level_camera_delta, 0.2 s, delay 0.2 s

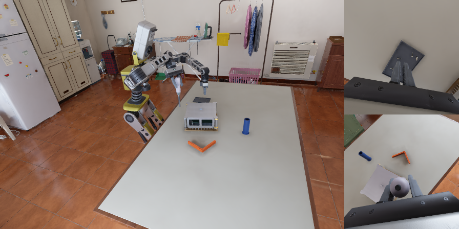R -5 521 1226, 29 82 -50, -86 0 -51, 35. L 225 801 1654, -1 100 0, -6 0 -100, 7. Base. Camera 873, -5 52 85, 100 9 0

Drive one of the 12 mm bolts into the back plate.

R500499500500500500480 L497505500500427499501 B500500500
